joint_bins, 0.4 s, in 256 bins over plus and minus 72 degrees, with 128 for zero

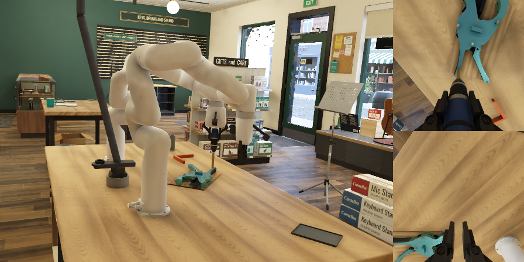R joints 10 -18 -10 139 -3 58 47, 431 -331 961, 1 0 -100, -70 -71 0, 14. L joints -83 -34 102 105 37 71 67, 497 45 962, -1 -2 -100, -87 50 0, 34. Camera -349 -1552 1293, 42 89 -17, 91 -41 6

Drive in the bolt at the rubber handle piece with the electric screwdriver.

128 128 128 128 128 128 128 39 128 128 128 128 128 128 128 58
